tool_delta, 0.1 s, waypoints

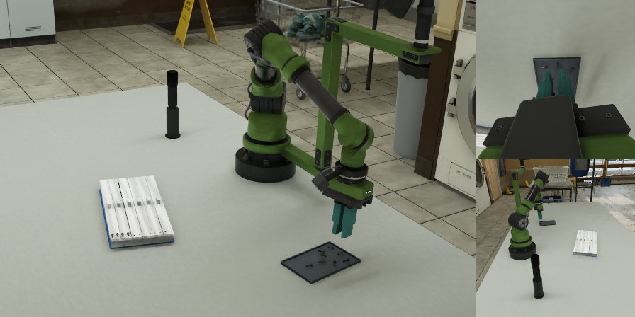R 247 716 1286, -4 100 -2, 73 2 -68, 12. Camera 1538, 1 40 92, 100 -3 0

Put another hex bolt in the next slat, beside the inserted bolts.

R495502510501500501500
